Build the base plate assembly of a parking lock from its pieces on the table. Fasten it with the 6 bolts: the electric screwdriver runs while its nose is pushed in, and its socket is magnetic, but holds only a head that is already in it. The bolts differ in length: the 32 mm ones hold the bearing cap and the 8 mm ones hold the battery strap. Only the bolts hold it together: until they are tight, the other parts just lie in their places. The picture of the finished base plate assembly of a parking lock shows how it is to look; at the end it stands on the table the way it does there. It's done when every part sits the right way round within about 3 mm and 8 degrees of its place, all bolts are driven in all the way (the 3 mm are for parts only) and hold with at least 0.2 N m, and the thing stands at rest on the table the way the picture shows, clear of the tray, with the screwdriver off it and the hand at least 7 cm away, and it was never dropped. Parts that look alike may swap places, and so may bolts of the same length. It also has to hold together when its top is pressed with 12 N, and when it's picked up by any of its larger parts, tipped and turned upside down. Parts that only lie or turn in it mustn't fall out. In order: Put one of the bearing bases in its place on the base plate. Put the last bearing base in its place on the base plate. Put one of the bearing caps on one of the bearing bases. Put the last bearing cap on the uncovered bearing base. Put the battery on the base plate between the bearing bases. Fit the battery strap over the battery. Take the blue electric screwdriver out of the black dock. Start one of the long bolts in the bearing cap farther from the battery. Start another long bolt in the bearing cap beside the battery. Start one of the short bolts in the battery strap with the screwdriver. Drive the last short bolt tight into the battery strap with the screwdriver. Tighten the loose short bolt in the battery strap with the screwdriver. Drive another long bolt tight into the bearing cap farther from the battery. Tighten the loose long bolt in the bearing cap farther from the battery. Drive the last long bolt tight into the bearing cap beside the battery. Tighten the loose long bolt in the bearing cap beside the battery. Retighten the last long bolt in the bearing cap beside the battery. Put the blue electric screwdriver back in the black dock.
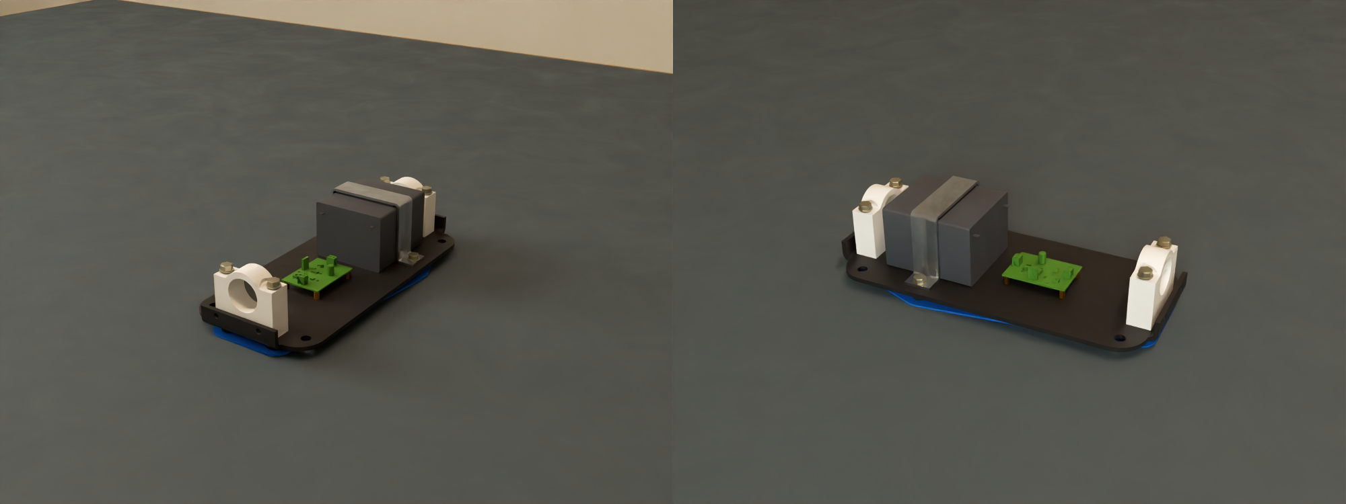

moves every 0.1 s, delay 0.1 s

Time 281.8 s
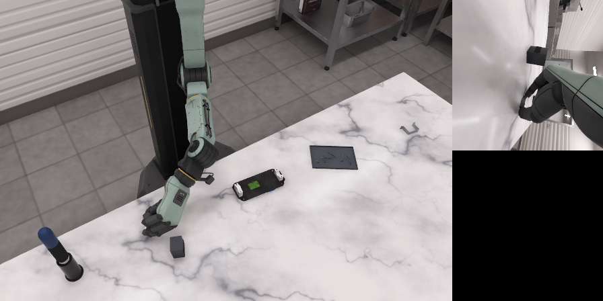C549 R444742393422562494506497400017t518531649i520581650m508553589r486548579e475703512

Rt502509498i501493498m500500496r500500496
Ri501493499m500500496r500500497
Rm500500496r500500497
Rm500500496r500501497
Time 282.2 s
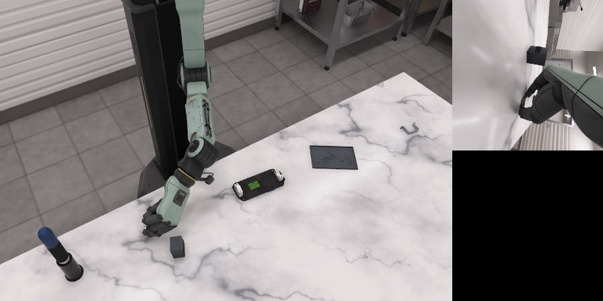C549 R444742393422562494506497400016t519532649i520581650m508553583r486549574e475703512

Rm500500496r500501497
Rt501508499r500501497
Rm500500498r500501498
R500498500r500501498
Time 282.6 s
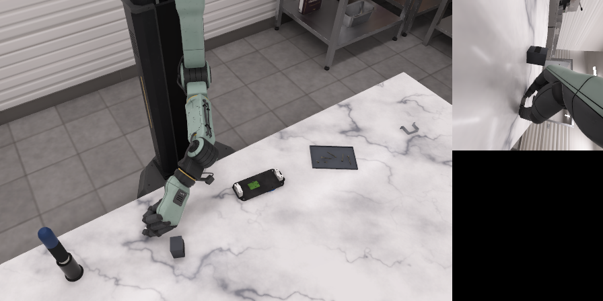C549 R444742393422562494506497400016t519532649i520581650m508553579r486550570e475703512

R500494500e500495500
R500489500i501492498e500488500
R500484500e500483500
R500480500e500479500
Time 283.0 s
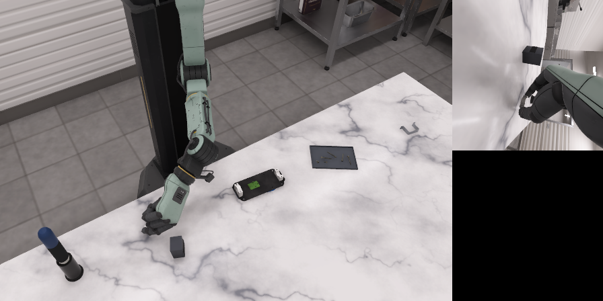C549 R444738393422562494506497400016t519532649i520581650m508553578r486551569e475701512

R500476500e500475500
R500472500e500470500
R500469500e500466500
R500466500e500461500
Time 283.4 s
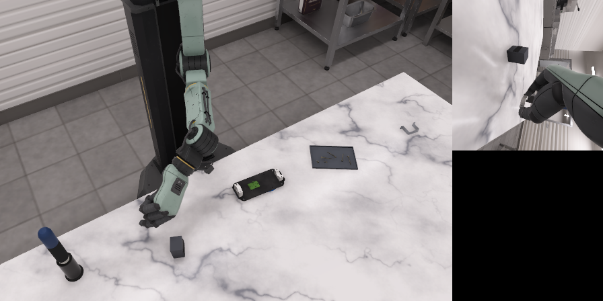C549 R444727393422562494506497400016t519532649i520581650m508553578r486551569e475691512

R500465500e500455500
R500463500e500448500
R500464500e500442500
R500465500e500437501
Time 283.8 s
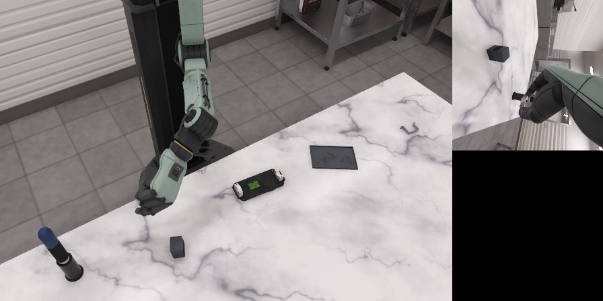C549 R444711393422562494506497400016t519532649i520581650m508553578r486551569e475681511

R500467500e500433501
R500468500e500430501
R500471500e500428502
R500476500e500428502
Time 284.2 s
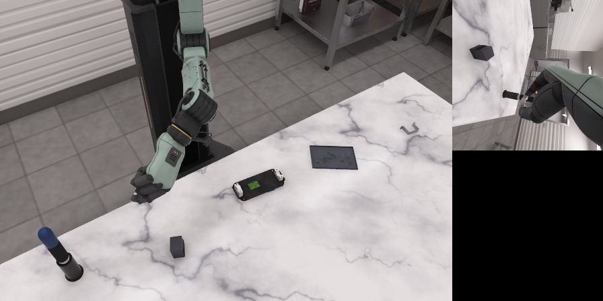C549 R444696393422562494506497400016t519532649i520581650m508553578r486551569e475671511

R500480500e500430503
R500484500e500434503
R500489500e500441503
R500495500e500450502
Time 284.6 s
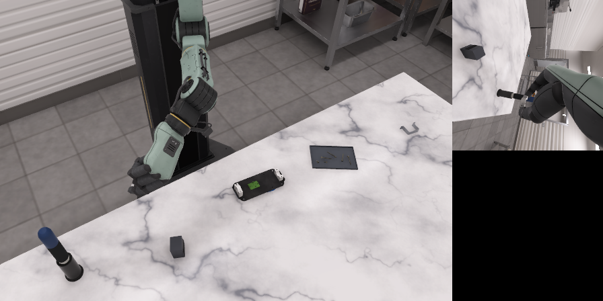C549 R444688393422562494506497400016t519532649i520581650m508553578r486551569e475661511

Re500460502
Re500470501
Ri501493499e500480501
hold
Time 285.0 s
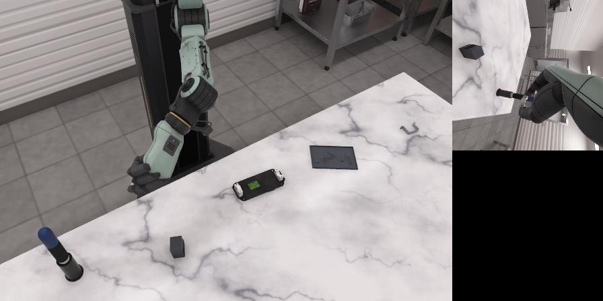C549 R444688393422562494505497400016t519532649i520581650m508553578r486551569e475651511

hold
hold
hold
hold
Ri501492498
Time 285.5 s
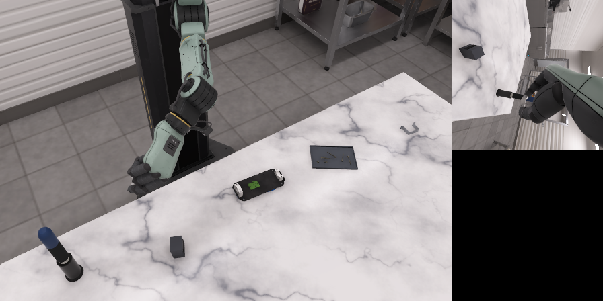C549 R444688393422562494506497400016t519532649i520581650m508553578r486551569e475649512

R505501502500500499500
R512503506501499497500
R523506511502498493500
R534509515502498489500
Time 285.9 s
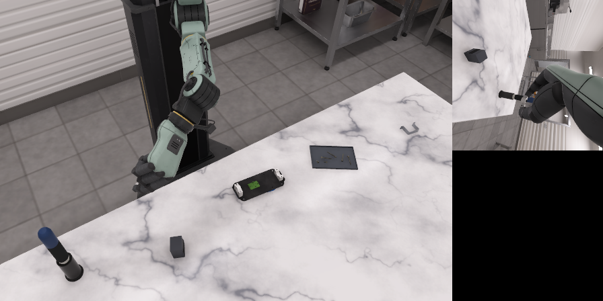C549 R448689395424565494507498400016t519532649i520581650m508553578r486551569e475649513

R540512518503498486500
R540513520505497484500
R538513519505496482500
R536513517505496481500
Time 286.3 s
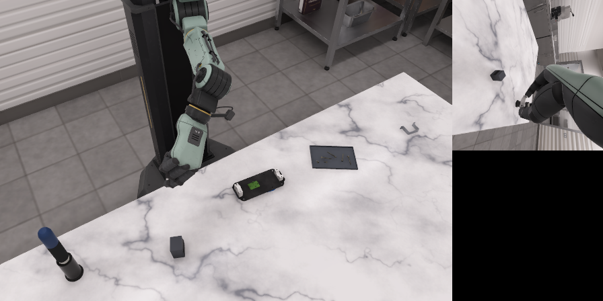C549 R465695402440580494511501401016t519532649i520581650m508553578r486551569e474649518

R535513515505497481500
R533513515505497481500
R531511515504496481500
R529511514504496481500
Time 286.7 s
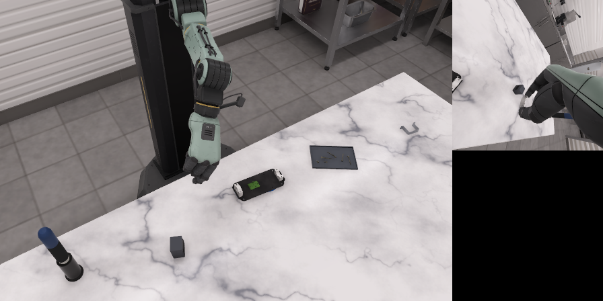C549 R481701409464593497517504402016t519532649i520581650m508553578r486551569e473649522

R528511514505496482500
R528512513505496482500
R527512513505497481500
R527512513505497481500
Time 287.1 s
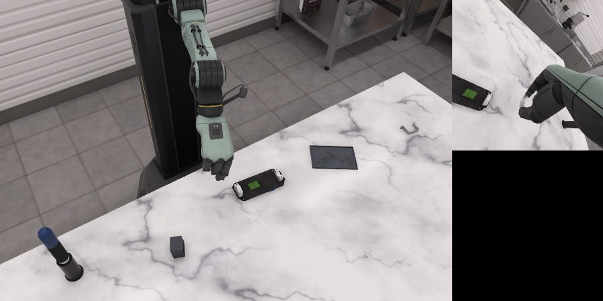C549 R495706415490599502524505403016t519532649i520581650m508553578r486551569e473648526

R529513514504496481500
R530513514504496481500
R530515514505497481500
R531516513505497481500
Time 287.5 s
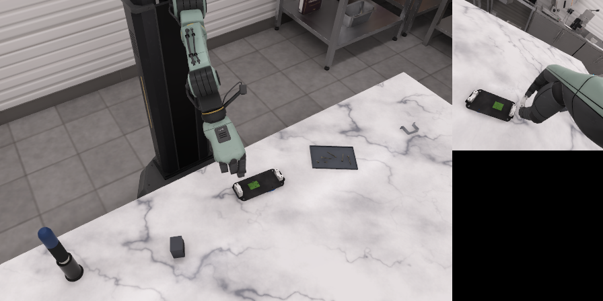C549 R509712421517598509531503405016t519532649i520581650m508553578r486551569e473648528

R533518515504497481500
R534518517504496481500
R536521518504496482500
R538524517504497483500
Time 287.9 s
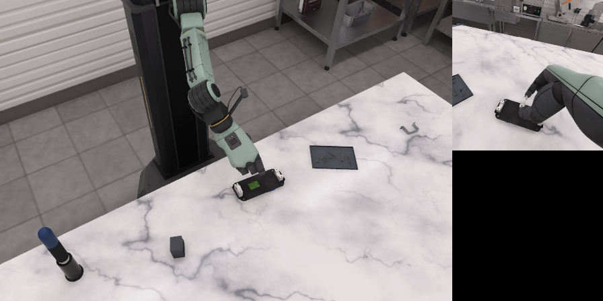C549 R525720429542589517537500407016t519532649i520581650m508553578r486551569e473648528

R534526515503498485500
R527526511503499489500
R516522505502499494500
R506518502500500497500
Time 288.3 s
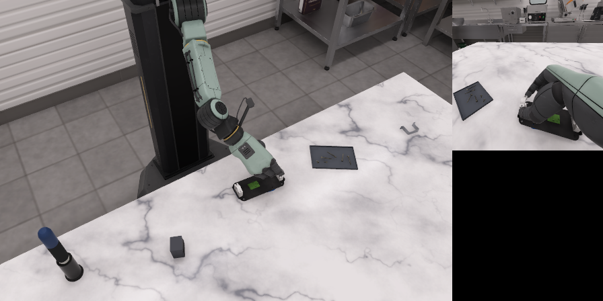C549 R539730435557579523540498408016t519532649i520581650m508553578r486551569e473649522

R500511500
R499505500
hold
hold
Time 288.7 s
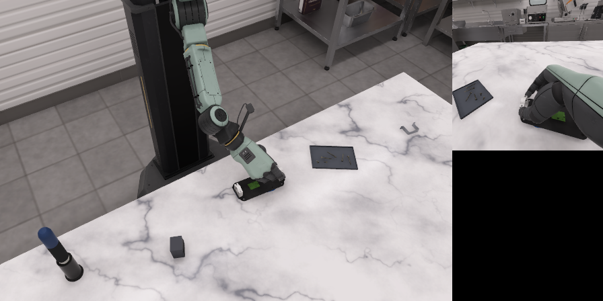C549 R540734435558578522539497408016t519532649i520581650m508553578r486551569e474649519

Rt500508498
hold
hold
hold
hold
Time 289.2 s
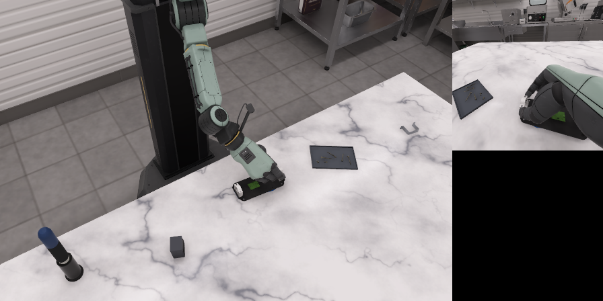C549 R540734435558578522539497408016t518532649i520581650m508553578r486551569e474649519

hold
hold
hold
Rt501508499
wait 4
Rt502508498
hold
